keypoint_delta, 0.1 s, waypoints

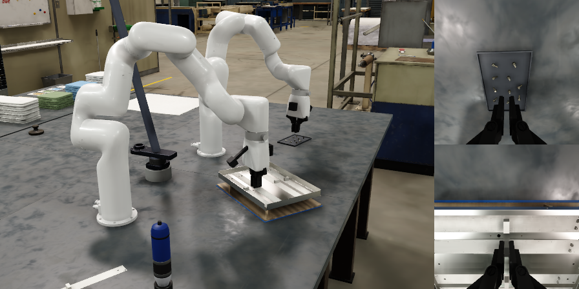R 123 605 1408, 0 100 0, -47 0 88, 7. L 357 602 2018, -9 99 -7, 73 2 -68, 8. Camera 1432, 0 32 95, 100 1 0

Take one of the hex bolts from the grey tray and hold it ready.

R499502499498500506504500494 L533519528506497481487496468
